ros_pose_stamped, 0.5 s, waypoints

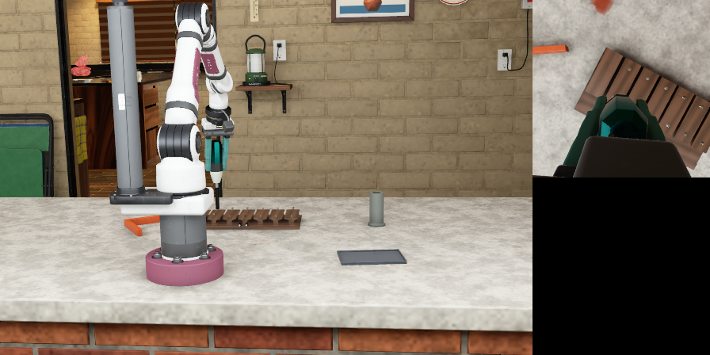R 447 5 166, 26 12 -96, 40 -91 0, 33. Camera -1460 -347 487, 98 11 -18, 11 -99 -2
pose: {position: {x: 0.4467, y: 0.0054, z: 0.1661}, orientation: {x: -0.968, y: -0.204, z: -0.143, w: 0.032}}
gripper: {position: 0.0334}

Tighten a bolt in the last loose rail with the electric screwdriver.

pose: {position: {x: 0.4424, y: 0.0140, z: 0.1625}, orientation: {x: -0.974, y: -0.175, z: -0.144, w: 0.027}}
gripper: {position: 0.0004}
